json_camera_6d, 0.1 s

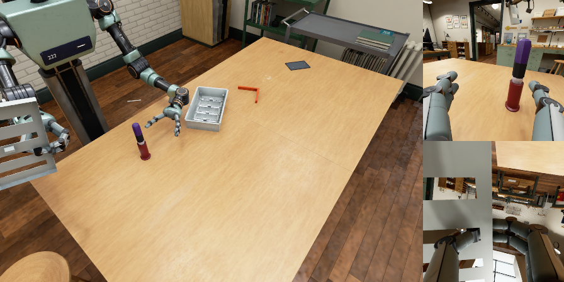R -410 28 632, 64 67 -37, 70 -33 63, 0, tips 0 -8 128, 12 4 129, -12 3 129. L -221 -56 1091, -31 72 -62, -95 -22 23, 125, tips 0 72 146, 12 -70 147, -12 -71 147. Base. Camera 877, -1 -69 -72
{"right": {"position": [-0.410, 0.028, 0.632], "rotation": [-0.303, 0.667, 0.681, 0.703, -0.326, 0.632], "gripper": 0.000, "thumb": [0.000, -0.008, 0.128], "index": [0.012, 0.004, 0.129], "middle": [-0.012, 0.003, 0.129]}, "left": {"position": [-0.221, -0.056, 1.091], "rotation": [-0.031, -0.657, -0.753, -0.950, -0.216, 0.227], "gripper": 0.125, "thumb": [0.000, 0.072, 0.146], "index": [0.012, -0.070, 0.147], "middle": [-0.012, -0.071, 0.147]}, "base": [0.000, 0.000, 0.000]}

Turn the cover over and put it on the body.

{"right": {"position": [-0.399, 0.021, 0.639], "rotation": [-0.279, 0.655, 0.703, 0.684, -0.379, 0.624], "gripper": 0.000, "thumb": [0.000, 0.002, 0.121], "index": [0.012, -0.006, 0.122], "middle": [-0.012, -0.006, 0.123]}, "left": {"position": [-0.220, -0.058, 1.089], "rotation": [-0.030, -0.658, -0.753, -0.949, -0.217, 0.228], "gripper": 0.105, "thumb": [0.000, 0.061, 0.146], "index": [0.012, -0.059, 0.147], "middle": [-0.012, -0.060, 0.147]}, "base": [0.000, 0.000, -0.001]}
